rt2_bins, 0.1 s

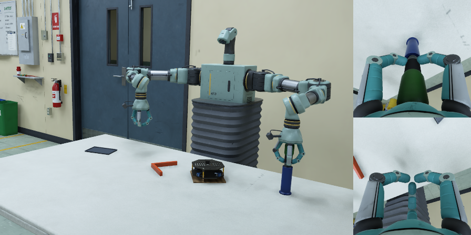R 442 -294 149, 0 1 -100, -87 -50 -1, 11, tips 0 -13 133, 12 7 132, -12 7 133. L 489 520 122, 2 -1 -100, -21 -98 0, 23, tips 0 20 131, 14 -11 131, -20 -8 132. Base. Camera 1805 904 538, -80 -57 -18, -58 81 3

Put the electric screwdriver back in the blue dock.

0 128 128 128 128 128 128 235 128 128 128 128 128 128 128 128 128 128 128 127 128 128 128 240 128 128 128 128 128 128 128 128 128 128 128 128
